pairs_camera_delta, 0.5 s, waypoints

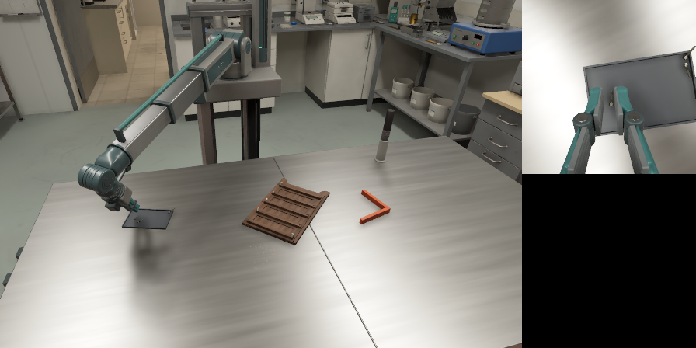R -429 110 1143, 9 43 90, 98 10 -14, 12. Base. Camera 773, 0 -84 -55

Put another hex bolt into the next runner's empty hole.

position x=+1 y=+30 z=+18 rotation rx=+1.4 ry=+1.6 rz=+0.7 grip=-1 | base forward=+0 left=+0 turn_left=+0.0
